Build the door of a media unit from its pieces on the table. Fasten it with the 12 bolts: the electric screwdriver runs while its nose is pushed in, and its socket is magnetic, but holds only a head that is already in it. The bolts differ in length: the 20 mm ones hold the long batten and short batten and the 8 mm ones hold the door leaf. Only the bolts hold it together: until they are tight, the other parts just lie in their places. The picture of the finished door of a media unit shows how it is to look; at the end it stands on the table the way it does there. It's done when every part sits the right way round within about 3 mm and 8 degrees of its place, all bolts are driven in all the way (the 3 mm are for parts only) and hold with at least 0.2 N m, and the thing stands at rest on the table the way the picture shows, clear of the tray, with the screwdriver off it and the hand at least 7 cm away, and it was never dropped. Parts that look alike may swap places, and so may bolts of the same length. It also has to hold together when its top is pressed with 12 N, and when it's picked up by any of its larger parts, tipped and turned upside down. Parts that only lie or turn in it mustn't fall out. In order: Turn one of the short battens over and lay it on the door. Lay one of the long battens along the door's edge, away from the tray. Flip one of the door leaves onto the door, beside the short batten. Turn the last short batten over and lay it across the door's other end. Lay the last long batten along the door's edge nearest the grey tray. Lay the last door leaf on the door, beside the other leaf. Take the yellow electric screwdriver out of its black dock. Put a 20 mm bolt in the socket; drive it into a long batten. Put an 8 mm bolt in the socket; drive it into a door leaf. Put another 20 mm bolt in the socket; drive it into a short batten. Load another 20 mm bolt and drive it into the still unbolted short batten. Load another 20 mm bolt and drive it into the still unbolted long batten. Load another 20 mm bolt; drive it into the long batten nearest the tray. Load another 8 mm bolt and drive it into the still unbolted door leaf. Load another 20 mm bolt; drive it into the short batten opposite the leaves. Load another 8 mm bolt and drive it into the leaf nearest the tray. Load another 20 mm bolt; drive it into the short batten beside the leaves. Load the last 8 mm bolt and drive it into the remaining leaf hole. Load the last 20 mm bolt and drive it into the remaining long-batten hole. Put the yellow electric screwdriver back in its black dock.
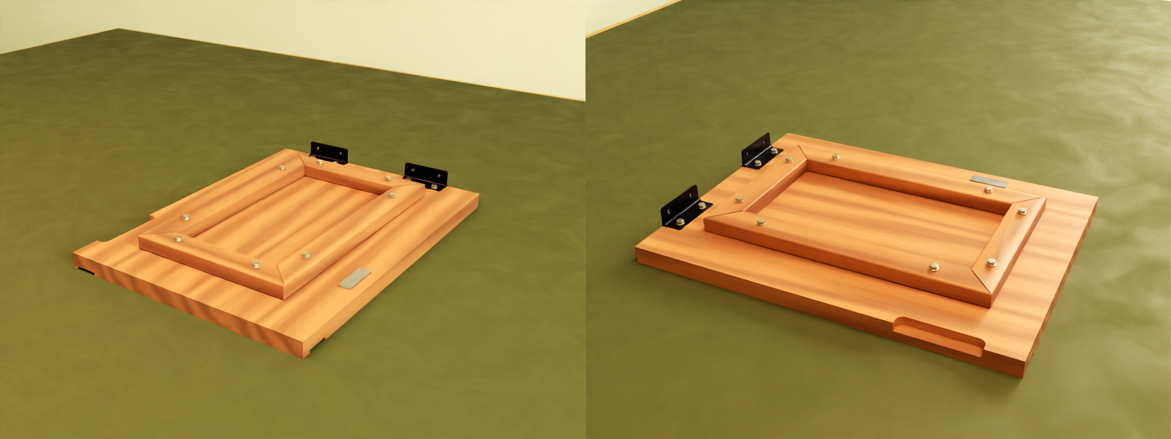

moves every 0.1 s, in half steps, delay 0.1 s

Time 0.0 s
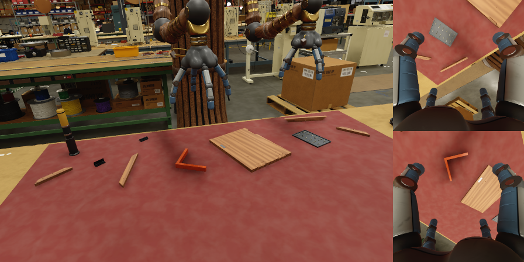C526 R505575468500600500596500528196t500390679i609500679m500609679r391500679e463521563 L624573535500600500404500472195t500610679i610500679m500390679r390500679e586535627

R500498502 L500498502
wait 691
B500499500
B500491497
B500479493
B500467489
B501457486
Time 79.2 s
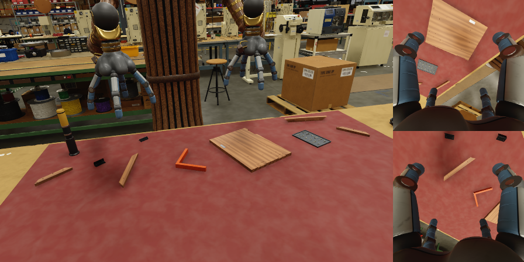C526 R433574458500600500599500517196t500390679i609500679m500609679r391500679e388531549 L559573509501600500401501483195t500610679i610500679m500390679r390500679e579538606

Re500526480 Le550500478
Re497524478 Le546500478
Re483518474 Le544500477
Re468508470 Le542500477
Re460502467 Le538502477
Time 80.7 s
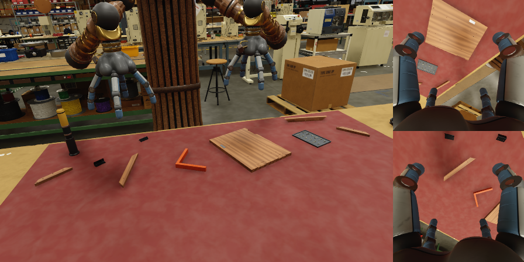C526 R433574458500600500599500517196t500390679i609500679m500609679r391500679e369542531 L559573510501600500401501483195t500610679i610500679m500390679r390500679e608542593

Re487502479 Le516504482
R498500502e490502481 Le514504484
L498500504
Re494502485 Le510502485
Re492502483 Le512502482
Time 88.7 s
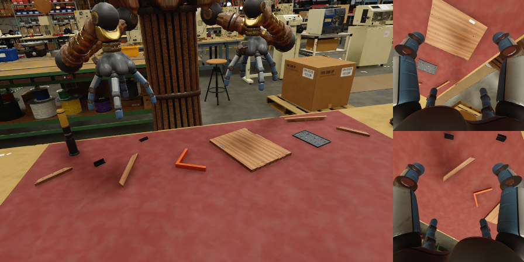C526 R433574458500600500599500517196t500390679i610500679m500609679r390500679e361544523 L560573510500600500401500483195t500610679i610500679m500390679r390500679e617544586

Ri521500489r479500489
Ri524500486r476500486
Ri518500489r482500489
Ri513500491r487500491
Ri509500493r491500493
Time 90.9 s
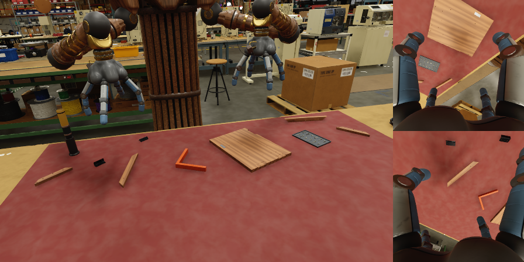C526 R423581457499600500600501507168t500406679i646500657m500593679r354500657e353540526 L571574513501600500401501483195t500610679i610500679m500390679r390500679e624535594

R412548492500524498500t500506500m500489500e435454530 L592502531e541408576
R412548488500526498500t500507500m500489500e451482530 L597502533e529448571
R416550490500524500500t500508500m500489500 L596502531
R418550490498524500500t500508500m500489500 L594502529e513500557
R416552492498524500500t500508500m500489500 L592504531
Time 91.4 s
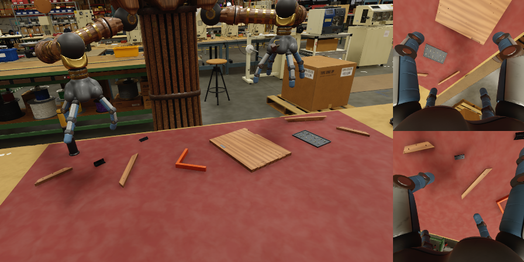C526 R400595454500600500599500484140t500416679i646500657m500576679r354500657e336534535 L596575520500600500401500483195t500610679i610500679m500390679r390500679e634518615

R414552492500524500500t500508500m500488500e480522531 L590504531500500500500
R412548492500524500500t500508500m500488500 L588504532
R412548492498524500500t500508500m500488500 L586504532
R413550494498524502500t500509500m500488500 L586504530e504498534
R415550494498524502500t500511500m500487500e486518520 L586502526
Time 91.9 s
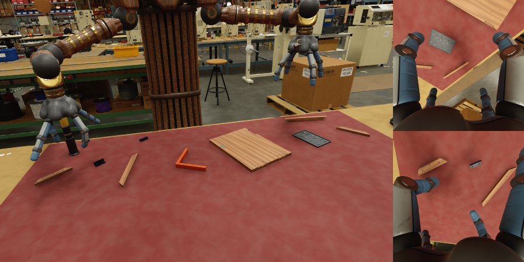C526 R374611451500600500591500460107t500430679i646500657m500557679r354500657e329543545 L623577529499600500401499484195t500610679i610500679m500390679r390500679e637518633

R414550492498524500500t500512500m500487500 L575502523
R412550490500524500500t500512500m500487500 L561502519
R414554492500524500500t500513500m500487500e507530511 L542504515
R418552492498524502500t500513500m500487500 L527500511
R425552493498520502500t500513499m500487499 L513498507
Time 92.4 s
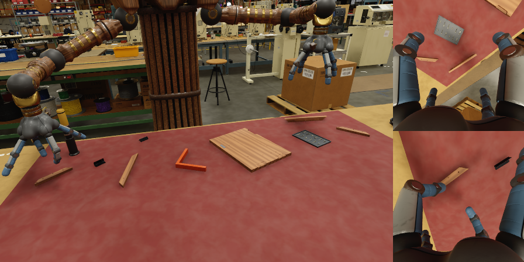C526 R353624449501600501581500442072t500448679i646500657m500539680r354500657e327547549 L638578534499600500401499483195t500610679i610500679m500390679r390500679e637518638

R435552494498518502500t500513499m500493499
R453546498498514502500t500513500m500495500
R470540502498508502500t500511500m500498500
R484528502t500500499m500497499
R494516503498502500500t500506497i496500503m500488495r504500503
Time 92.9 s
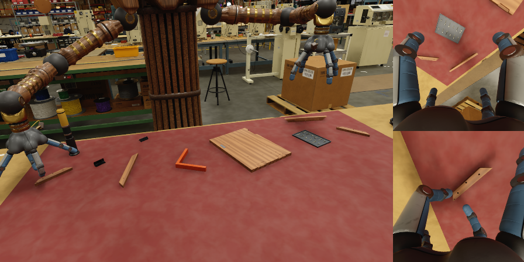C526 R339637447500600500573500432043t500467679i646500657m500529679r354500657e329552550 L639578534500600500401500483195t500610679i610500679m500390679r390500679e637518638

R500508504t500511494i493500506m500480490r507500506
Rt500518492i492500506m500475486r508500506
Ri492500506r508500506
Rt500505498i492500506m500494496r508500506
Rt500489508i508500494m500524513r492500493
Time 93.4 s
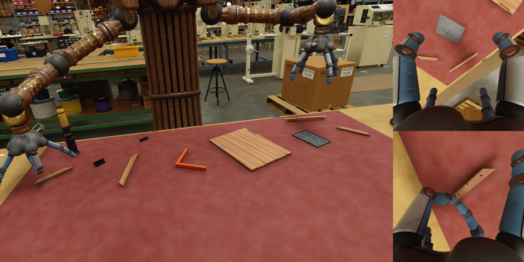C526 R339638447500600500573500431001t500483670i637500665m500503665r363500665e330554551 L639578534500600500401500483195t500610679i610500679m500390679r390500679e637518638

Rr490500492
Rr490500492
Ri503500497
hold
Ri501500499
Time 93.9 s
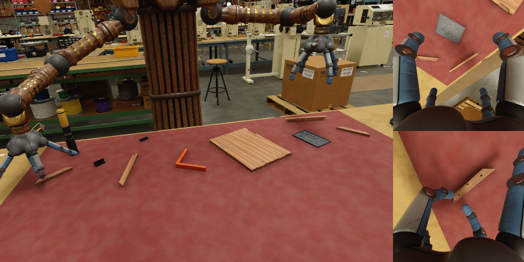C526 R339638447500600500573500431037t500471679i643500660m500528679r354500657e330554551 L639578534500600500401500483195t500610679i610500679m500390679r390500679e637518638

Ri504500496
hold
Ri504500497
hold
Ri502500498
hold
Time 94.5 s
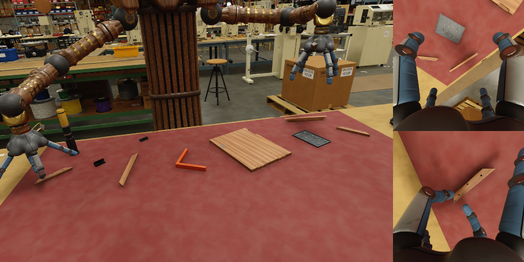C526 R339638447500600500573500431038t500471679i645500658m500528679r354500657e330554551 L639578534500600500401500483195t500610679i610500679m500390679r390500679e637518638

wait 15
R498506502
R498514502
R498526504
R498530504
R500526502e511504489
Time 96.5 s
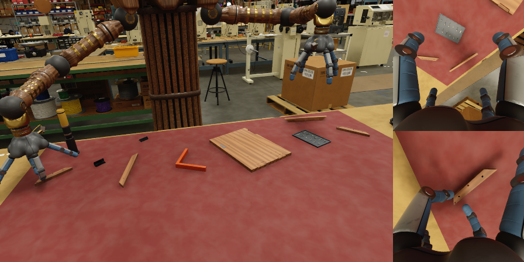C526 R339642448500600500573500431038t500471679i646500657m500528679r354500657e331555551 L639578534500600500401500483195t500610679i610500679m500390679r390500679e637518638

R502518502500500500500
R500512502
hold
R500502502
hold
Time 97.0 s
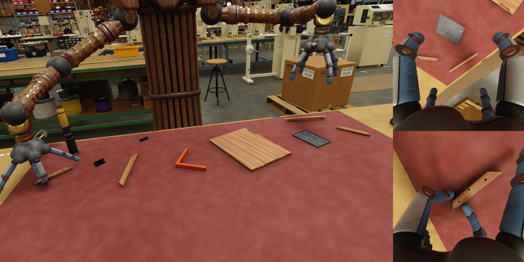C526 R339647448500600500573500431038t500471678i646500657m500528678r354500657e332556550 L639578534500600500401500483195t500610679i610500679m500390679r390500679e637518638

Rm500501500
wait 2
Rt500500501
R498500502
R498498502
Rt500505500m500495500
Rt500510500m500489500
R500498500500500500500t500512499m500488500
Rt500502499m500497499
R500498502t500505497i496500503m500493496r503500503
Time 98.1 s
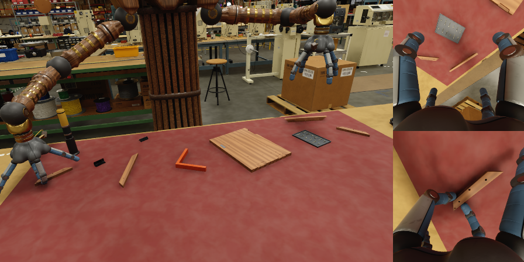C526 R339646448500600500573500431020t500481679i646500657m500520679r354500657e332556550 L639578534500600500401500483195t500610679i610500679m500390679r390500679e637518638

Rt500508496i493500506m500490494r508500506
Ri492500506
R498496502i492500506m500491496r508500506
R498494502t500506497i492500506r508500506
R500494502i492500505r508500505
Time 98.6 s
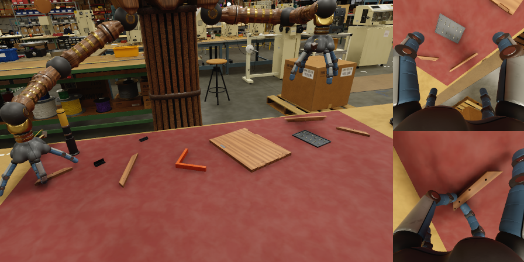C526 R339646448500600500573500431018t500482678i638500664m500520678r362500664e332556550 L639578534500600500401500483195t500610679i610500679m500390679r390500679e637518638

R500494502i492500505r508500505
Ri492500505r508500505
Ri492500505r508500505
Ri492500505r508500504
Ri491500504r508500504
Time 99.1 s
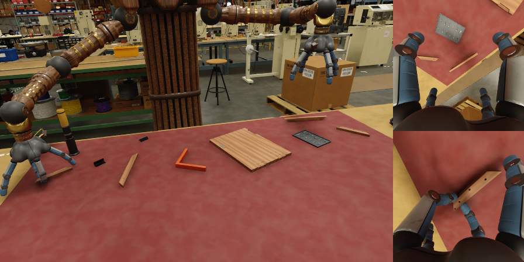C526 R339645448500600500573500431018t500482678i625500672m500520678r376500673e332556550 L639578534500600500401500483195t500610679i610500679m500390679r390500679e637518638

Ri492500504r507500504
Rr505500503
hold
hold
hold
hold
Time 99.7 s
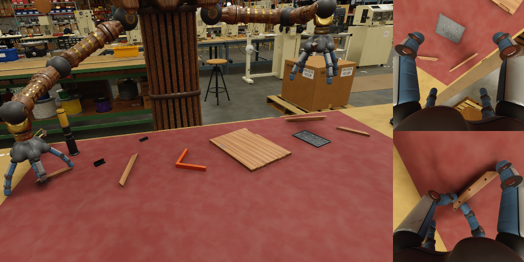C526 R339645448500600500573500431018t500482678i616500677m500520678r384500677e332556550 L639578534500600500401500483195t500610679i610500679m500390679r390500679e637518638

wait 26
L494498501500500502500t500495500i495500500m500505500r505500500
R500494502 L484498498499500506500t500490500i490500500m500510500r510500500
R500486502 L469498494497500510500t500489500i488500500m500512500r512500500
R500472500 L451498492498500516500t500491500i489500500m500511500r511500500
R500460502 L430498488497500525500t500493500i489500500m500511500r511500500e496524484
R507448505500502498500 L415496484495500529500t500495500i489500500m500511500r511500500
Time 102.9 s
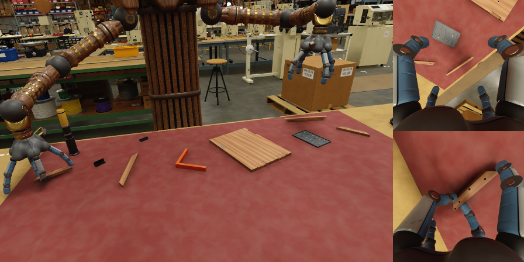C526 R339643448500600500573500431018t500482678i616500677m500520678r384500677e331555551 L632577532492600499402492483175t500598679i597500679m500403679r403500679e636521637

R515442510501506494500 L407496481494500533500t500494500i489500500m500511500r511500500
R532444516505510487500 L401496482492502535500t500493500i489500500m500511500r511500500e492548481
R551450522506514483500e492496503 L401496482492502537500t500492500i489500500m500511500r511500500
R570458528508520479500 L403494481494500537500t500492500i489500500m500511500r511500500
R581466535509524475500 L403494481494500535500t500492500i488500500m500512500r512500500
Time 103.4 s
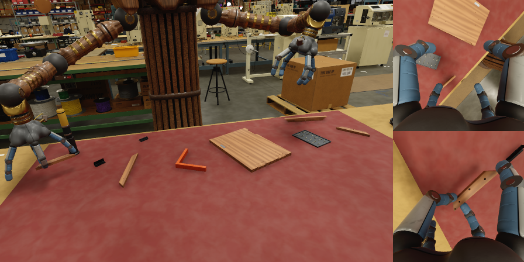C526 R347628451507600502567496426018t500482678i616500677m500520678r384500677e327553553 L606577527463593494408463485147t500587679i580500679m500420679r420500679e634532634

R587470538511524471500e508526513 L403496483494502535500t500491500i488500500m500512500r512500500e482558482
R589472540513524470500 L402496486494502535500t500491500i488500500m500512500r512500500
R587472540513524472500 L401496484492500535500t500491500i488500500m500512500r512500500
R587472540515524472500e512536513 L401498482492500537500t500491500i488500500m500512500r512500500e474568481
R589470540517524472500 L401496482494500537500t500489500i488500500m500512500r512500500
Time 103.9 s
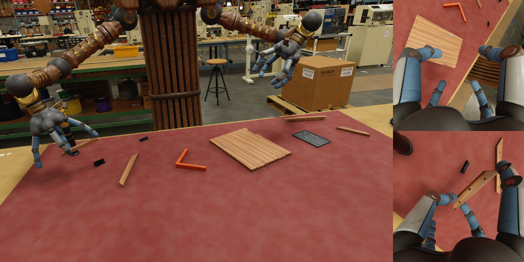C526 R373619462534594506544490411018t500482678i616500677m500520678r384500677e328562560 L576575521433574489427432489113t500572679i561500679m500439679r439500679e628551629

R589468540517522472500 L403496483494500535500t500488500i487500500m500513500r513500500
R589468540519522472500e520536514 L405498483492500535500t500488500i487500500m500513500r513500500
R590470542519522472500 L405500483492500535500t500487500i487500500m500513500r513500500
R590472546519520472500 L401498482492500535500t500487500i488500500m500512500r512500500e449572480
R592472547521518471500 L399500480492500535500t500487500i494500500m500506500r506500500
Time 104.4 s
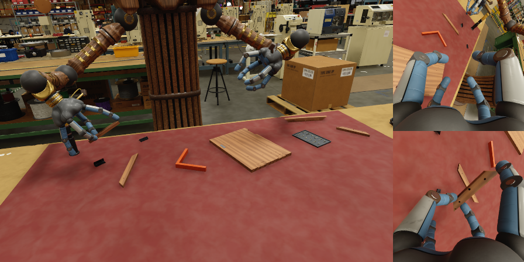C526 R398610472557582510522497403018t500482678i616500677m500520678r384500677e333573566 L549573515413548486453412494075t500553679i542500679m500458679r458500679e616571625

R594472543523518471500e530544515 L399502482494500535500t500487500i496500500m500504500r504500500
R593472539523518473500 L401504484494500535500t500497499i495500498m500505498r505500498
R589468538525518473500 L403500483492500535500t500492496i484500494m500516494r516500494e430572484
R587468540525516473500 L407498483492498533500t500485493i476500489m500524489r524500489
R588470544525514473500 L416498486495498529500t500483493i477500488m500523488r523500488
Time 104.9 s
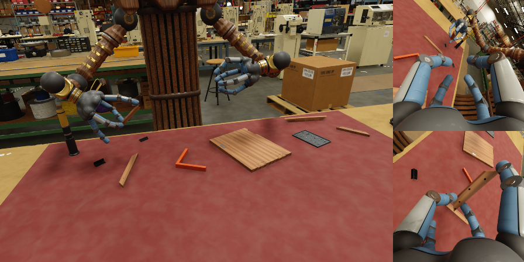C526 R421602482575565513507512401018t500482678i616500677m500520678r384500677e339583570 L524573510403520485480402499053t500540678i532500677m500468677r468500677e602587621

R590472544525514473500e541544523 L430496490497500525500t500491497i488500494m500512494r512500494
R590472544525512475500 L453496494496500517500t500508506i520500509m500480509r480500509
R590470544527510475500 L473498495497498510500
R592470541527510475500 L490500499
R589470540527510475500e553542524
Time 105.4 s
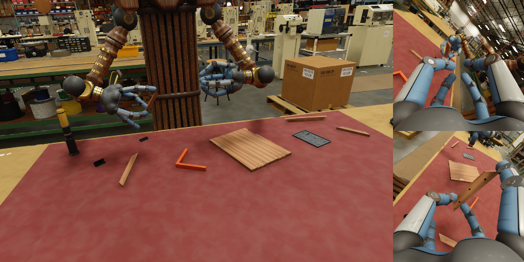C526 R445594494589542516500535406018t500482678i616500677m500520678r384500677e351595577 L507572506401500484499400503041t500533678i528500676m500472676r472500676e589597618

R589470540529508474500
R587470540529506474500
R587470540527506475500
R583472540527506477500e560534531
R575476537524504479500
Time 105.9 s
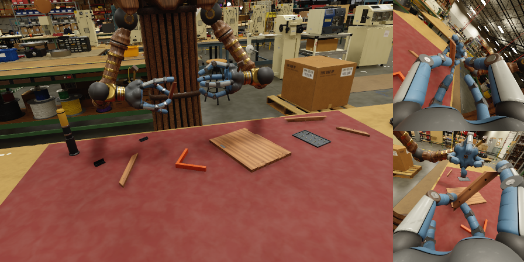C526 R470585504597516517504559419018t500482678i616500677m500520678r384500677e367607584 L507572506401500483500400503051t500536679i535500679m500465679r465500679e588598619

R560480529518502484500 L498498502
R543486521513502488500
R526492513509502491500
R511496507
hold
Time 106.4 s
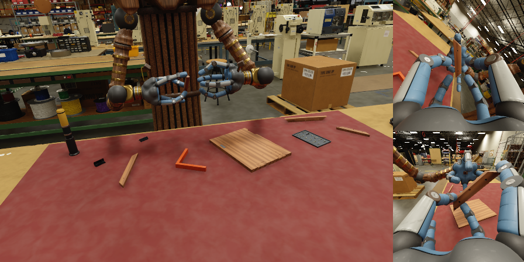C526 R485580511599500516511571430018t500482678i616500677m500520678r384500677e379613591 L507572506401500483500400503051t500536679i535500679m500465679r465500679e588598618

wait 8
Rm500492496
hold
hold
hold
hold
hold
hold
L494498501
Rt500506496 L488498499500498502500
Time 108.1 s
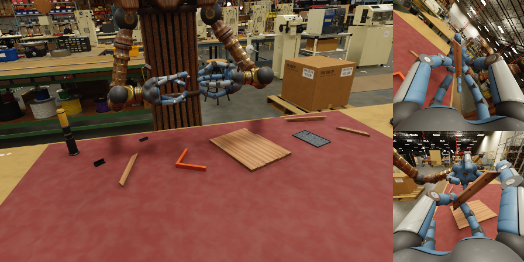C526 R486580511599500516512571430018t500482678i616500677m500520678r384500677e379613591 L507572506401500483500400503051t500536679i535500679m500465679r465500679e588598618

Rm501492496 L479496496502498502500e498500496
L473496495502496502500
Rt500506497 L467496494502496504500
L463498492502496504500
Rm500491496 L467498494502496502500
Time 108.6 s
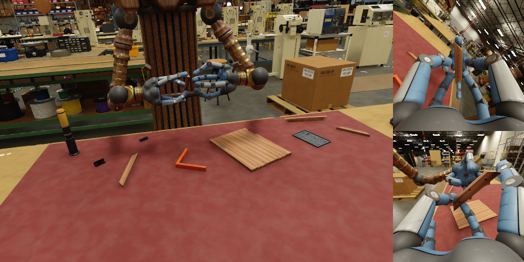C526 R486580511599500516512571430018t500482678i616500677m500520678r384500677e379613591 L500571504402498481502400501051t500536679i535500679m500465679r465500679e586599618

L475498497502496502500
L482498500
L488498499
L494498501
hold
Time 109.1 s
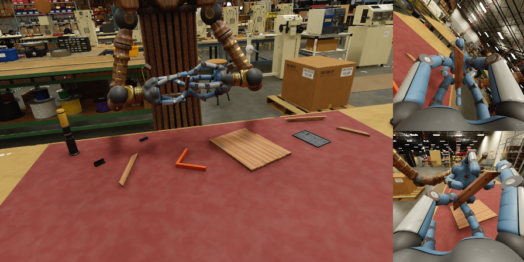C526 R486580511599500516512571430018t500482678i616500677m500520678r384500677e379613591 L495571503402497479503400499051t500536679i535500679m500465679r465500679e583601617

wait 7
Rm501491495
hold
hold
L496498502
L494498503
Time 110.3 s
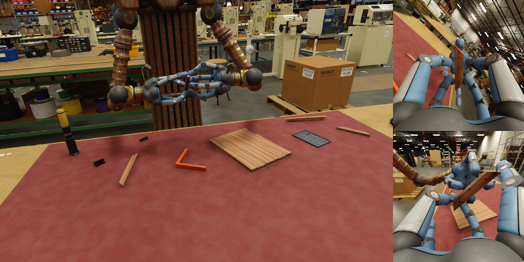C526 R486580511599500516512571430018t500482678i616500677m500520678r384500677e379613591 L495571503402497479503400499051t500536679i535500679m500465679r465500679e583601617

Rm500491496 L492498503500500498500
L490498501500500496500
L490498501
L492498501e509492493
hold
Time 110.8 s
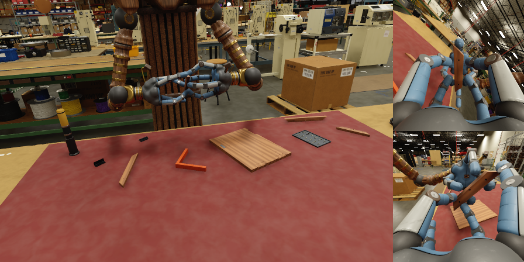C526 R486580511599500516512571430018t500482678i616500677m500520678r384500677e379613591 L493571503402499479502400500051t500536679i535500679m500465679r465500679e584600616

hold
hold
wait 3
Lt500495500i496500500m500504500r504500500
Lt500490500i491500500m500509500r509500500
Lt500488500i489500500m500511500r511500500
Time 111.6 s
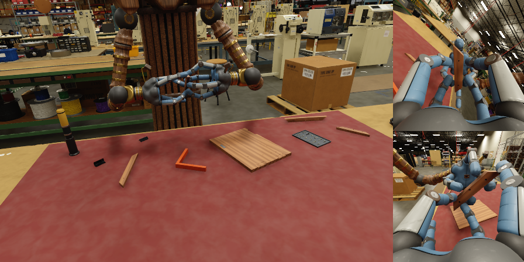C526 R486580511599500516512571430018t500482678i616500677m500520678r384500677e379613591 L493571503402498479502400500050t500535679i535500679m500465679r465500679e585599616

Lt500488500i488500500m500512500r512500500
Rm501491495 Lt500499499i499500499m500501499r503500499
Lt500497497i495502496m499505496r503499497
Lt500495495i491503494m498509494r507498495
hold
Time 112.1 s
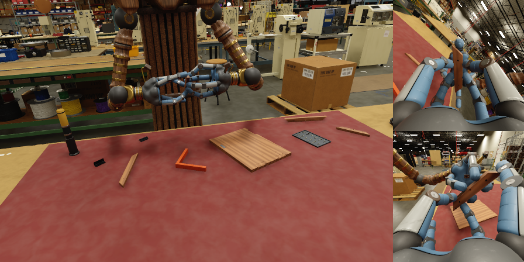C526 R486580511599500516512571430018t500482678i616500677m500520678r384500677e379613591 L493571503402498479502400500033t500525679i527499679m501473679r474501679e585599616

hold
hold
Li492504496m497508496r506497497
hold
hold
Lm496507497
